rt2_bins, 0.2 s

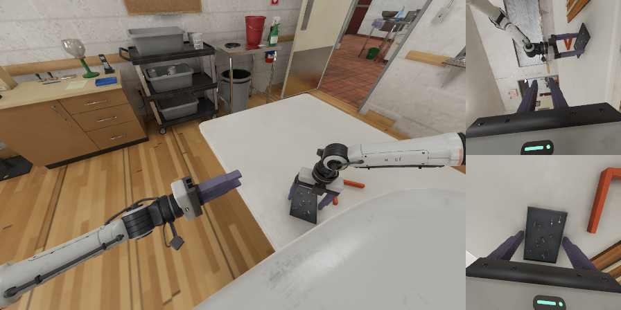R 270 -433 14, 0 0 -100, -77 -64 0, 104. L 369 -169 217, 0 -100 -1, -1 1 -100, 30. Base. Head -28 46. Camera 141 -38 589, 61 -33 -72, -47 -88 0

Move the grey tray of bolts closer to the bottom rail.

0 128 128 128 128 128 128 28 128 128 128 128 128 128 195 128 128 128 128 128
